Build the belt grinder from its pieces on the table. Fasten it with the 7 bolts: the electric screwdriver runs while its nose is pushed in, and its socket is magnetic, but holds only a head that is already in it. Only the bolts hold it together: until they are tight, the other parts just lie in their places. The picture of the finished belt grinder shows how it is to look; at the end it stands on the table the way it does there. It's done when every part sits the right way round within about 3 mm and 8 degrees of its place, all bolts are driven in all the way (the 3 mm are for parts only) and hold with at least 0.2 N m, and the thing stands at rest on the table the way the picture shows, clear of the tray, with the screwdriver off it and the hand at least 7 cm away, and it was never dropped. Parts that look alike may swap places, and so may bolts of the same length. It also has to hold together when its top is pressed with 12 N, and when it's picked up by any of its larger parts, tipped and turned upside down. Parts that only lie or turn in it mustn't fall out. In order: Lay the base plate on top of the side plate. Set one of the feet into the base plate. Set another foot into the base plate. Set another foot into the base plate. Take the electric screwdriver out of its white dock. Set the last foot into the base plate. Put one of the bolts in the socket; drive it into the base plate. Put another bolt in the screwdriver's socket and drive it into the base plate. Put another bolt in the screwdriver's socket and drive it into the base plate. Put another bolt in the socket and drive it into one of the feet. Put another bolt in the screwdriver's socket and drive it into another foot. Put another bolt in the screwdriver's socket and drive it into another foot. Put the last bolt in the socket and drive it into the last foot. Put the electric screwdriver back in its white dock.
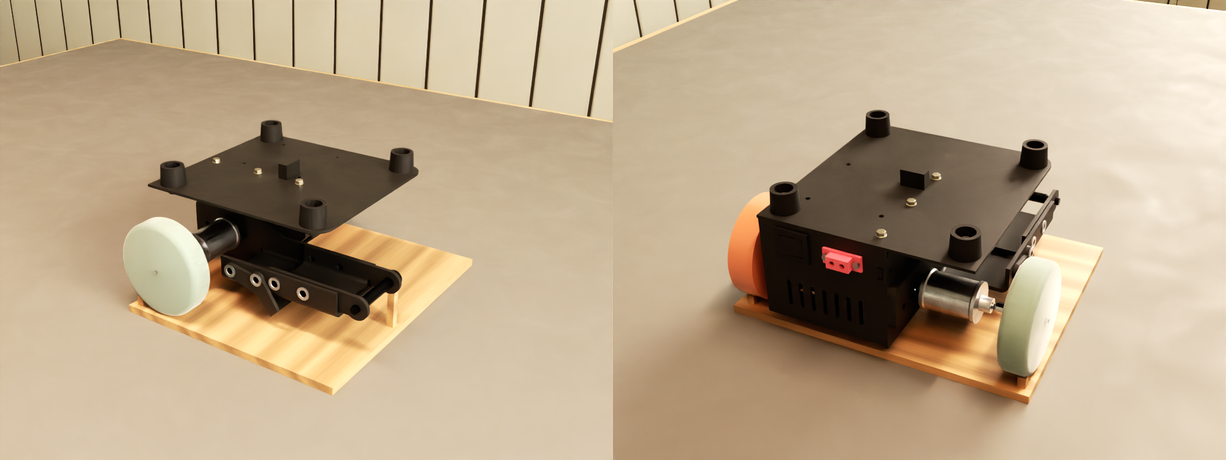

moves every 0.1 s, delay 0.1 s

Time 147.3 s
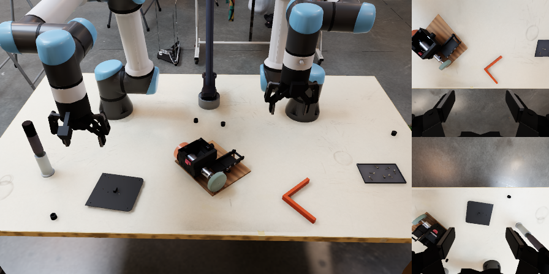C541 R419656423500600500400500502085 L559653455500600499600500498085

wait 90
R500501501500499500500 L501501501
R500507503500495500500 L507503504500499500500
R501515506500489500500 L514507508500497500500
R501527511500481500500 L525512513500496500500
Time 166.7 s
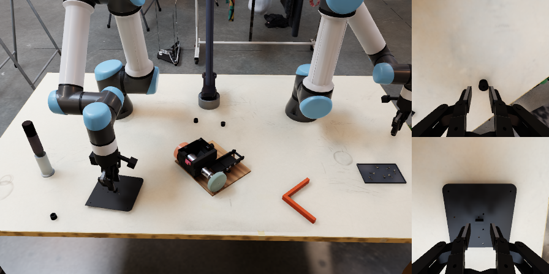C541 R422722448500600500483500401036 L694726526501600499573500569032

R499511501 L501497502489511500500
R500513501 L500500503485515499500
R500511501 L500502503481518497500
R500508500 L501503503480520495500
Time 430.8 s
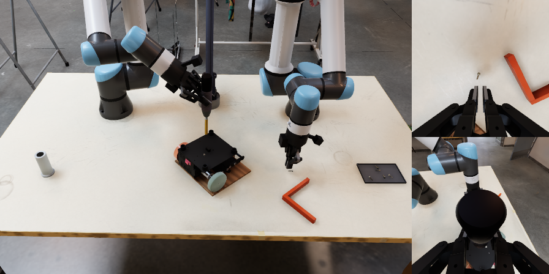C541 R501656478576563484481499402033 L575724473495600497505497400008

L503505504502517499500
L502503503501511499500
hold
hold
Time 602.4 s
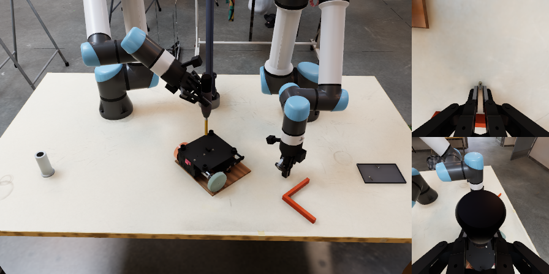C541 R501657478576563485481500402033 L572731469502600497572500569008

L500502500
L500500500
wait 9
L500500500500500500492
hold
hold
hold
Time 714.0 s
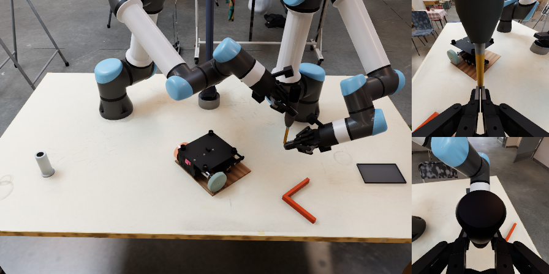C541 R569663474576563485481499402033 L570701473415550517519501598002

L500501501500500500514
L500501500500500500503
L500500500
hold
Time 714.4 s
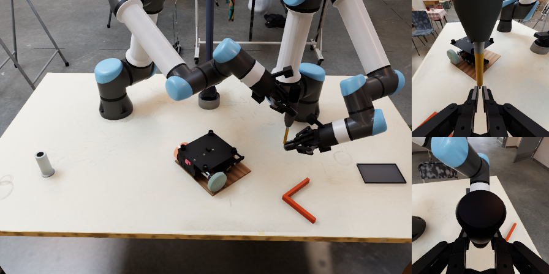C541 R568663474576563485481499402033 L570702473415550517519501598007

hold
hold
hold
R500496500 L503500499
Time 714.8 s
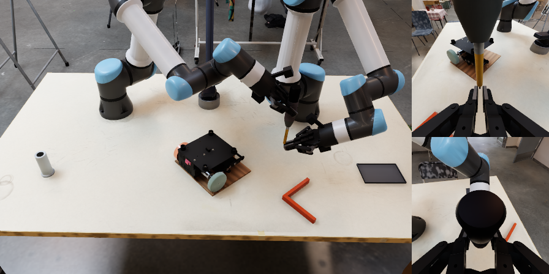C541 R568663474576563485481499402033 L570702474415550517519501598008

R498493500 L507500498
R492489501 L513500497
R484486501 L518500497
R474485502 L524500496
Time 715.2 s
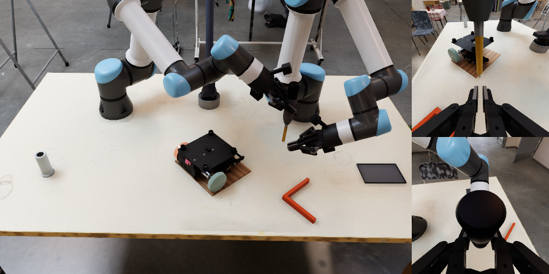C541 R566660474576563484480499402033 L574702473415550516519501598008

R464486502 L527500496
R459488502 L531500497
R457489502 L533500498
R455493502 L527500499
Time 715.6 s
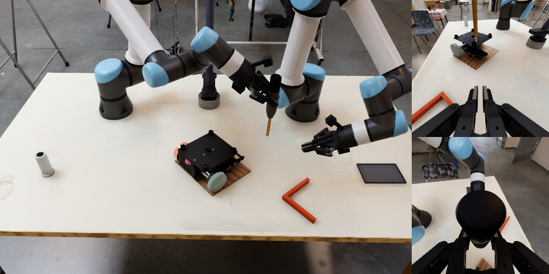C541 R550654475577562484480499402033 L587702471415550516519501598008

R455496502 L517500499
R455498503 L509501500
R455499503
R455500502
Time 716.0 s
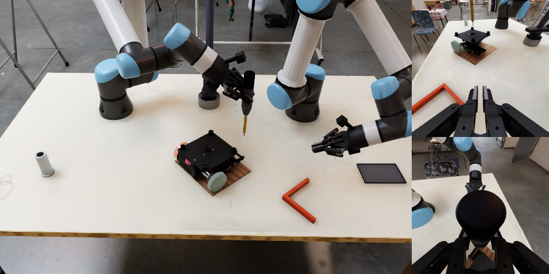C541 R531653476577562484480499402033 L594702471415550516519501598008

R455500502
R455501502
R455502502
R456505502
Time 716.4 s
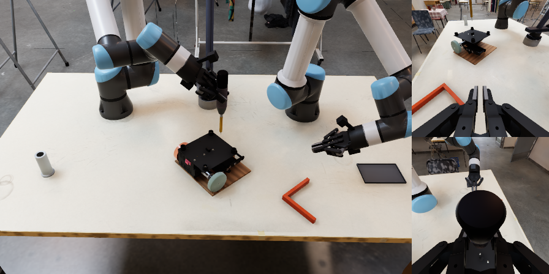C541 R511653477577562484480499402033 L594702471415550517519501598008

R457508502
R457513502
R459517502500500500500
R465517502
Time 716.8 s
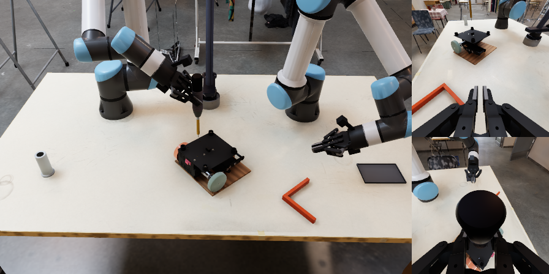C541 R492657478577562484480499402033 L594702471415550517519501598008

R471514501
R481510500
R491507500
R496505500
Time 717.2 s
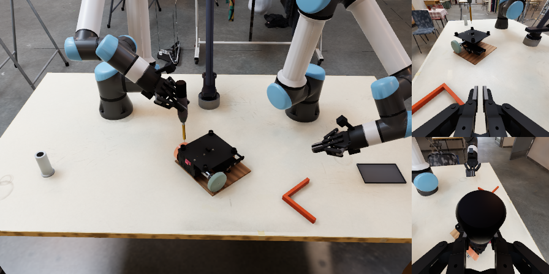C541 R481663479577562484480499402033 L594702471415550517519501598008

R498503500
R500502500
hold
R500500500
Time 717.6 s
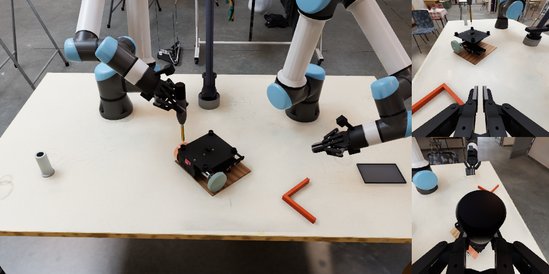C541 R481664479577562484480499402033 L594702471415550517519501598008

hold
hold
hold
hold
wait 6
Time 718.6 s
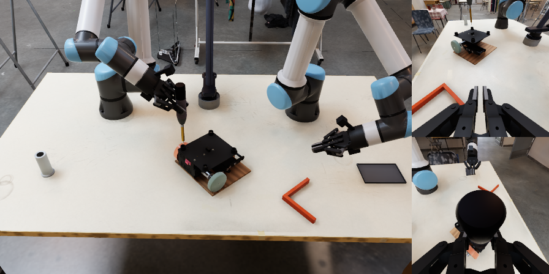C541 R481665479577562484480499402033 L594702471415550517519501598008

hold
hold
hold
hold
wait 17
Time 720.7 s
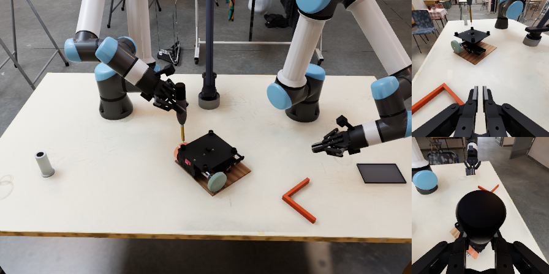C541 R481665479577562484480499402033 L594702471415550517519501598008

R499501500
R499504501
R500505501
R500506501
R500506501
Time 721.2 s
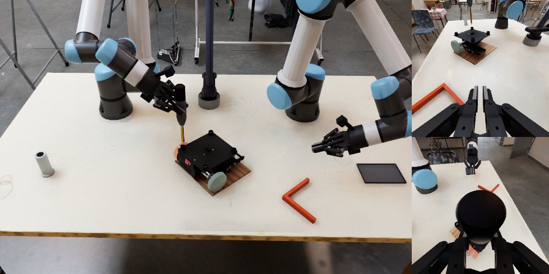C541 R481666479577562484480499402033 L594702471415550517519501598008

R500506500
R500505500
hold
R499501500
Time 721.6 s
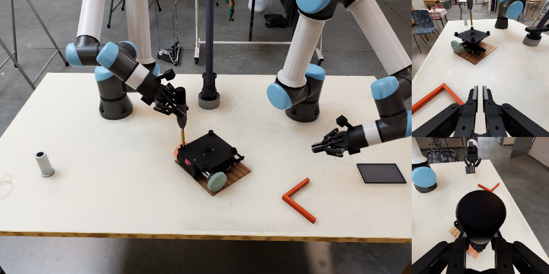C541 R481669479577562484481499402033 L594702471415550517519501598008

R499501500
R500502500
hold
R500501500
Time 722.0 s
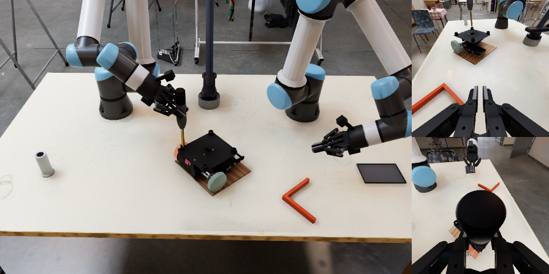C541 R480670479577562484480499402033 L594702471415550517519501598008

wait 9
R500500500
R500498500
hold
R500498501
R499499501
R499500500
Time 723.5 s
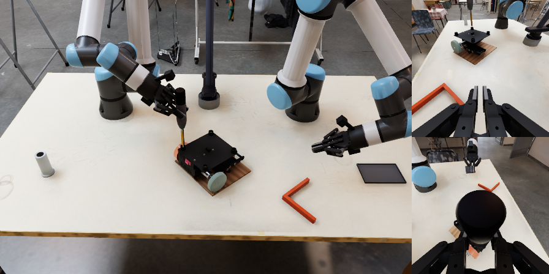C541 R480670479577562484480500402033 L594702471415550517519501598008

R500501500
R500501500
R500500500
hold
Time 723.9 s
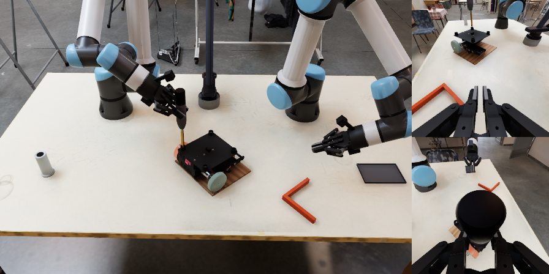C541 R480670480577562484480499402033 L594702471415550517519501598008

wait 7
R500500500
R500501500
R500502500
R500502499
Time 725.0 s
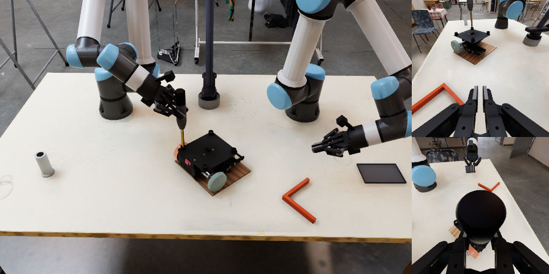C541 R480671479577562484480499402033 L594702471415550517519501598008

R500502499
R500501500
R500501500
hold
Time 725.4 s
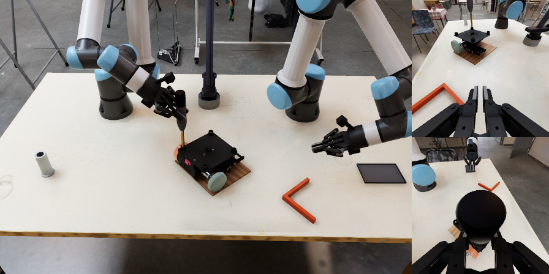C541 R480672479577562484480499402033 L594702471415550517519501598008

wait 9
R500501500
hold
R499501501
hold
R499501501
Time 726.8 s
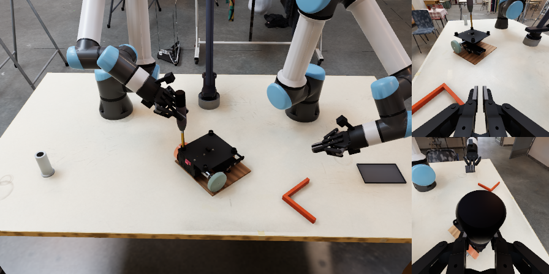C541 R480672479577562484480499402033 L594702471415550517519501598008

hold
hold
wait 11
R500502500
hold
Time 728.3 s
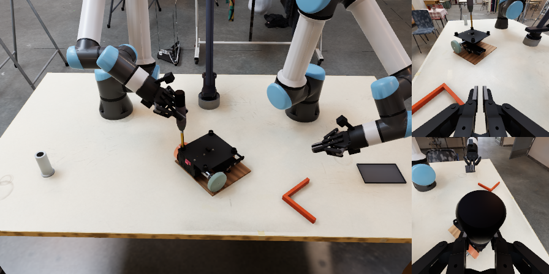C541 R480672480577562484480499402033 L594702471415550517519501598008

R500503501
hold
hold
R500502500
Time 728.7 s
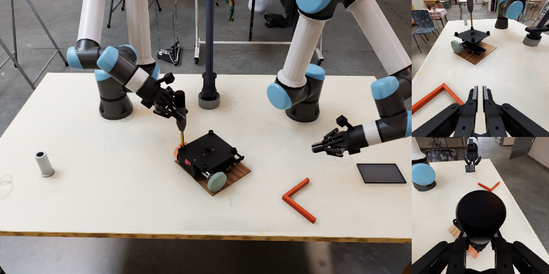C541 R480672480577562484480499402033 L594702471415550517519501598008

R500503500
hold
hold
hold
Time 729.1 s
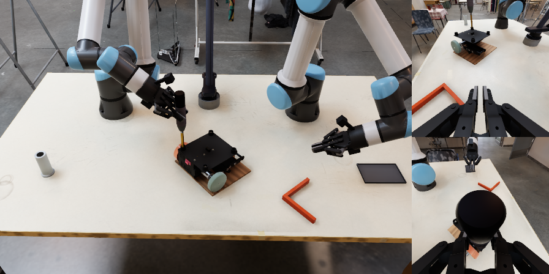C541 R480673480577562484481499402033 L594702471415550517519501598008

R500503500
hold
hold
R500503500
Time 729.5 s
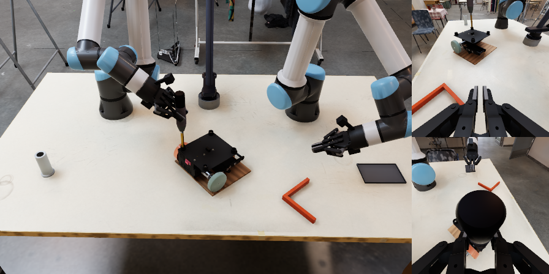C541 R480673480577562484481499402033 L594702471415550517519501598008

hold
hold
hold
R500503501
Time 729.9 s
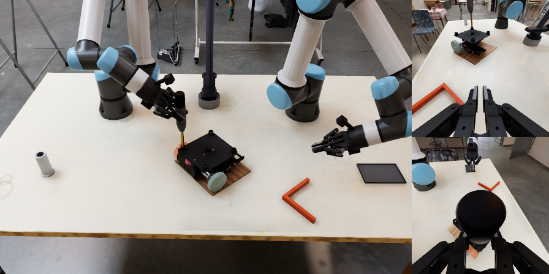C541 R480673480577562484481499402033 L594702471415550517519501598008

hold
R500503500
hold
R500503500
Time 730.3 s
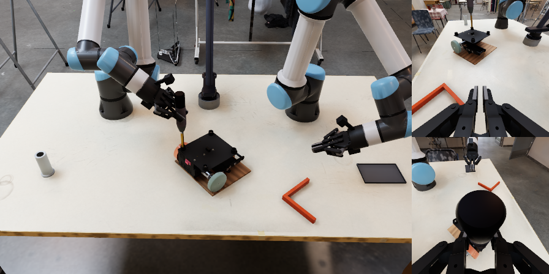C541 R480673480577561484481499402033 L594702471415550517519501598008

hold
hold
R500503500
hold
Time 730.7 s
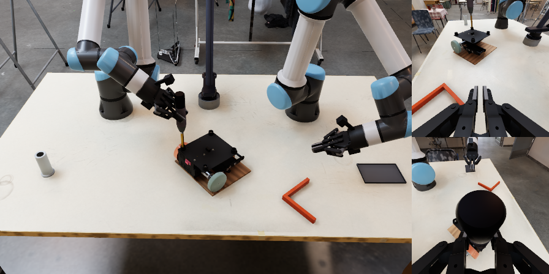C541 R480673480577561484481499402033 L594702471415550517519501598008

hold
R500503500
hold
hold
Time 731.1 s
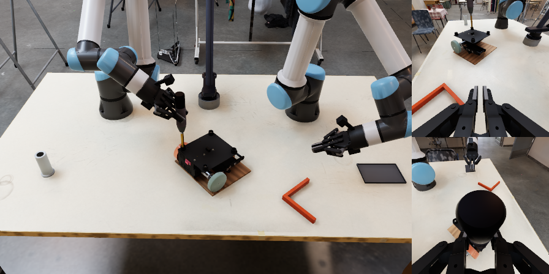C541 R480674480577561484481499402033 L594702471415550517519501598008

R500503500
hold
hold
R500503500
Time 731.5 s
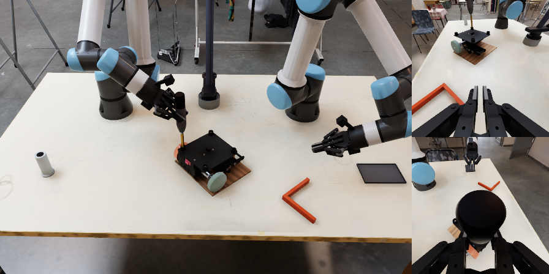C541 R480674480577561484481499402033 L594702471415550517519501598008

hold
hold
hold
R500503501
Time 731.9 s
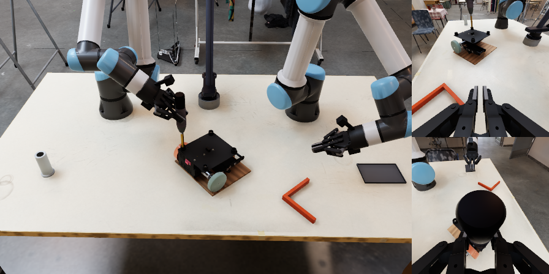C541 R480674480577561484481499402033 L594702471415550517519501598008

hold
R500503500
hold
hold
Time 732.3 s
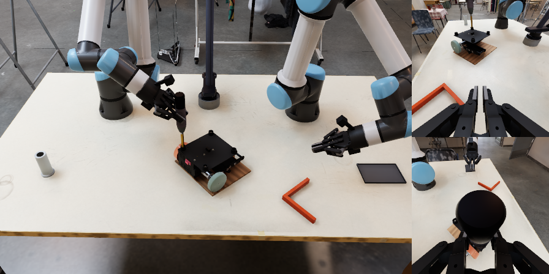C541 R480674480577561484481499402033 L594702471415550517519501598008

hold
R500503500
hold
hold
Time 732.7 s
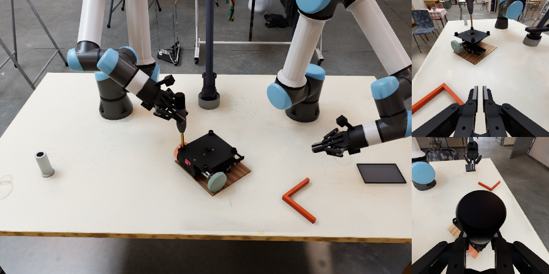C541 R480674480577562484481499402033 L594702471415550517519501598008

hold
hold
hold
hold
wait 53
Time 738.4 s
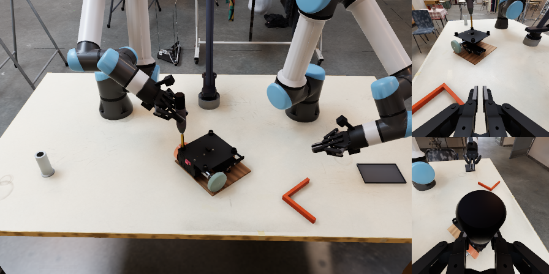C541 R480674480577562484481499402033 L594702471415550517519501598008

hold
R500500500
R500497501
R500493501
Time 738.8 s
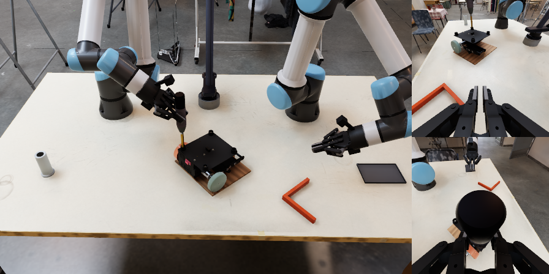C541 R480673480577562484481499402033 L594702471415550517519501598008

R497490500
R488487499502502501500
R477490499501505502500
R465493497501507503500
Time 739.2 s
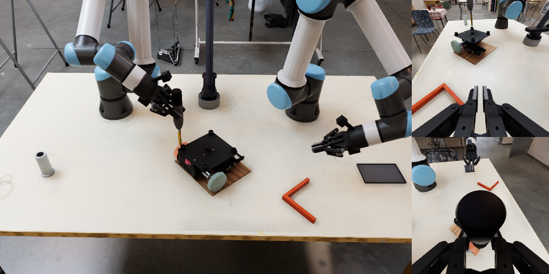C541 R476670480576562483478500402033 L594702471415550517519501598008

R456496496501508503500
R451497496501509503500
R449498496501510503500
R449499497501510503500
